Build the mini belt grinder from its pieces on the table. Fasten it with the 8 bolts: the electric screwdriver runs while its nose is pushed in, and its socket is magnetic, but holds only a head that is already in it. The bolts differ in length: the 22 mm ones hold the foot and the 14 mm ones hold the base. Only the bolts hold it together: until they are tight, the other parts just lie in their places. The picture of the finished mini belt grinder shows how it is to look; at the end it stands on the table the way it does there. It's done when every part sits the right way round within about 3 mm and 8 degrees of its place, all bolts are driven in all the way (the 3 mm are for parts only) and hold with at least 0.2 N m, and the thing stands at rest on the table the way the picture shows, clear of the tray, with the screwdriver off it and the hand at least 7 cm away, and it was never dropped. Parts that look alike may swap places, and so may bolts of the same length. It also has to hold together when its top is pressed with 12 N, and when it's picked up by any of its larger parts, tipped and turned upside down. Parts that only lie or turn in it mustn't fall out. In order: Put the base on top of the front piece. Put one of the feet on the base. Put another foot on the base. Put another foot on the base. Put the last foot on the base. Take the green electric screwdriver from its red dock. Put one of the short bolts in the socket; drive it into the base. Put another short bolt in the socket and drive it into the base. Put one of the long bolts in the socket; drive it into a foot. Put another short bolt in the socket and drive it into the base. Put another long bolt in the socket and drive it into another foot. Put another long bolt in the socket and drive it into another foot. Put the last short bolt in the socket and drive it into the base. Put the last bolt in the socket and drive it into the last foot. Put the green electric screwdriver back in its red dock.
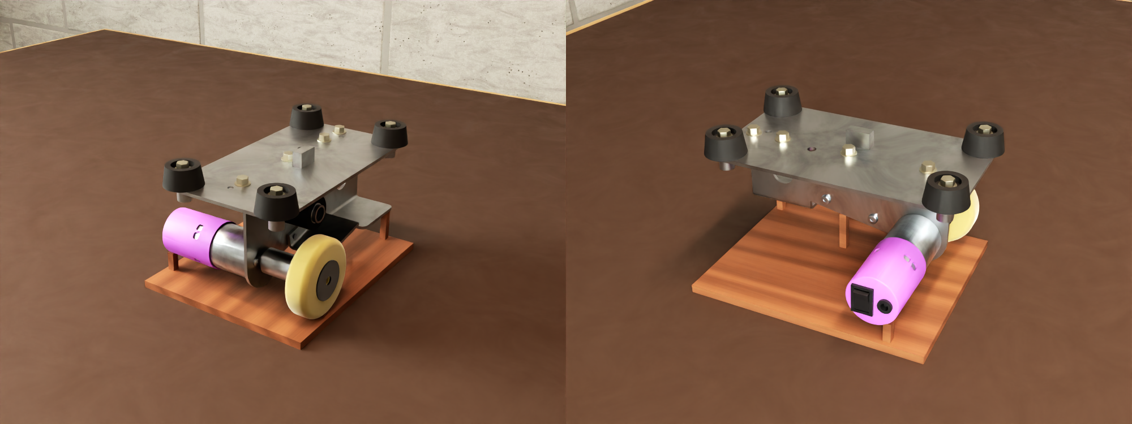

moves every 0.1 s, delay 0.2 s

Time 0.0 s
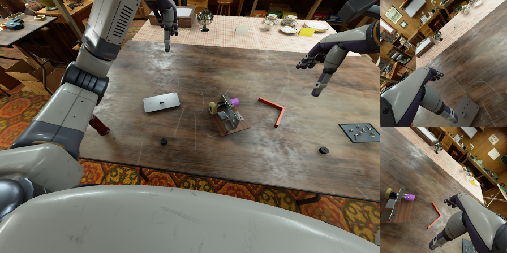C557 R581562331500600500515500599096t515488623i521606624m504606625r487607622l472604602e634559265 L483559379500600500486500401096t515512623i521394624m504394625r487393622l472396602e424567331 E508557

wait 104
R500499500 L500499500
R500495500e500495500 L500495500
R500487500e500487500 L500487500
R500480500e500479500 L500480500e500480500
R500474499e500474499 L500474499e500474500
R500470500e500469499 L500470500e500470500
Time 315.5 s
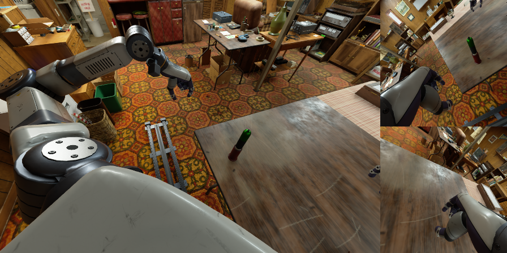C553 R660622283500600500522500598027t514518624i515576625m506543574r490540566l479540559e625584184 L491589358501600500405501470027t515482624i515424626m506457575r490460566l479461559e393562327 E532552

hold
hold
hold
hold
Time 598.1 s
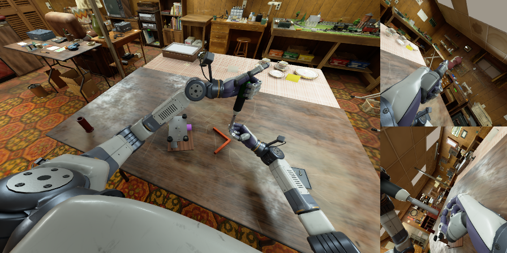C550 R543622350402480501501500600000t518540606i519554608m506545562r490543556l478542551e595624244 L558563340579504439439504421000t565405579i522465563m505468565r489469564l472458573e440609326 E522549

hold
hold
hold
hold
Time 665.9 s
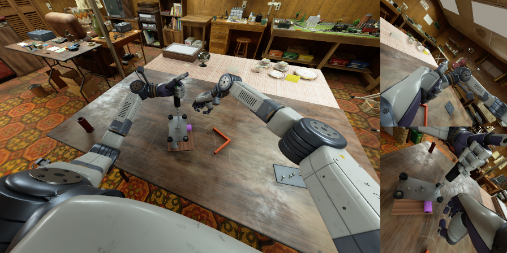C550 R514624381500600500411500546007t518532606i518563608m506544574r490541566l479539560e572572299 L496588375579505440439504421000t565405579i522465562m505468564r489470563l472459573e418616312 E522549

hold
L500505501
hold
hold
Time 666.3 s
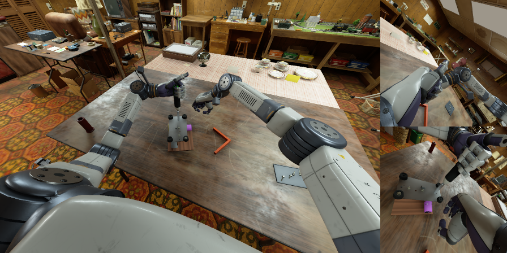C550 R514624381500600500411500546007t518532606i518563608m506544574r490541566l479539560e572572299 L496588375579505440439504421000t565405579i522465562m505468564r489470563l472459573e418616312 E522549

hold
L499505501
hold
hold
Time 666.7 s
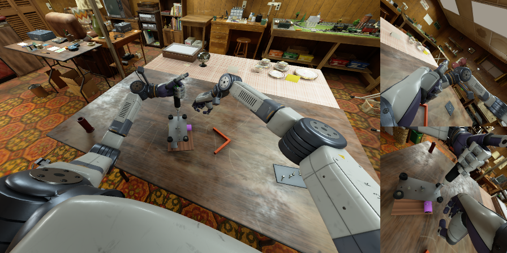C550 R514624381500600500411500546007t518532606i518563608m506544574r490541566l479539560e572572299 L496589375579505440439504421000t565405579i522465562m505468564r489470563l472459573e418617312 E522549

hold
L500505501
hold
Lm500496493
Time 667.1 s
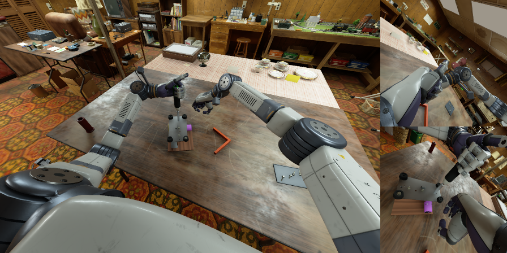C550 R514624381500600500411500546007t518532606i518563608m506544574r490541566l479539560e572572299 L496589375579505439439504421000t565405579i522465562m505468564r489470563l472459573e418617312 E522549

Ll500501497
L500505501
hold
L500505501
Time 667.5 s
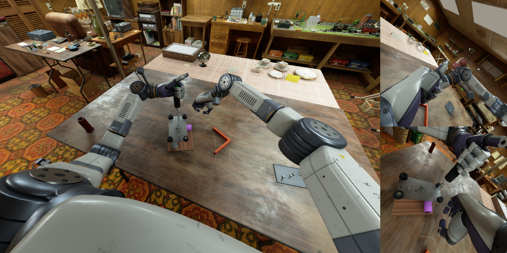C550 R514624381500600500411500546007t518532606i518563608m506544574r490541566l479539560e572572299 L496589375580505440439504421000t565405579i522465562m505469564r489470563l472459573e418617312 E522549

hold
R504501498
R512501494500501500500
R522501489500502500500
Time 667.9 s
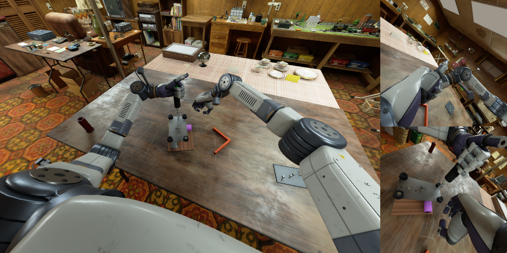C550 R514624381500600500411500546007t518532606i518563608m506544574r490541566l479539560e572572299 L496589375579505439439505421000t565405579i522465562m505469564r489470563l472459573e418617312 E522549

R530501485500502500500
R536502481500502500500
R539502478499503500500e544501479
R541502477499503500500
